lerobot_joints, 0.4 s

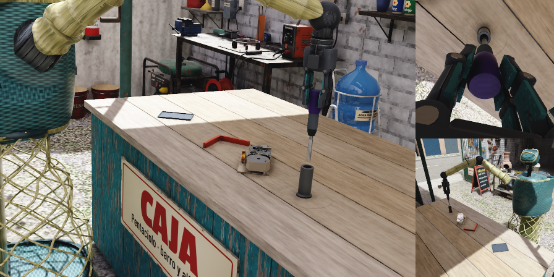R joints 141 39 2 69 -33 -69 130, 799 -675 300, 0 -1 -100, 61 -79 1, 35. Torso joints 589. Base. Camera -15 -1999 643, 33 89 -30, 94 -33 6
{"j1.pos": 141.3, "j2.pos": 39.2, "j3.pos": 1.6, "j4.pos": 68.7, "j5.pos": -33.5, "j6.pos": -69.5, "j7.pos": 129.9, "grip.pos": 31, "t1.pos": 588.9, "forward.pos": 0.0, "left.pos": 0.0, "turn_left.pos": 0.0}

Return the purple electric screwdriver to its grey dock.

{"j1.pos": 141.0, "j2.pos": 39.2, "j3.pos": 1.5, "j4.pos": 69.1, "j5.pos": -33.4, "j6.pos": -68.8, "j7.pos": 130.0, "grip.pos": 22, "t1.pos": 589.0, "forward.pos": 0.0, "left.pos": 0.0, "turn_left.pos": 0.0}
